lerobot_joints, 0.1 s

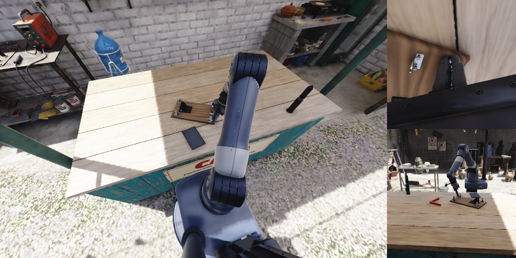R joints 29 54 77 16 61 -139, 496 -180 791, -5 30 -95, -98 -19 -1, 5. Torso joints 455. Base. Camera 9 130 1469, 54 -18 -82, -31 -95 0
{"j1.pos": 28.9, "j2.pos": 54.1, "j3.pos": 77.3, "j4.pos": 15.8, "j5.pos": 60.6, "j6.pos": -139.1, "grip.pos": 5, "t1.pos": 455.0, "forward.pos": 0.0, "left.pos": 0.0, "turn_left.pos": 0.0}

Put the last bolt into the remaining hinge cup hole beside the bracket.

{"j1.pos": 28.9, "j2.pos": 54.4, "j3.pos": 76.9, "j4.pos": 15.6, "j5.pos": 61.1, "j6.pos": -138.8, "grip.pos": 17, "t1.pos": 454.8, "forward.pos": 0.0, "left.pos": 0.0, "turn_left.pos": 0.0}
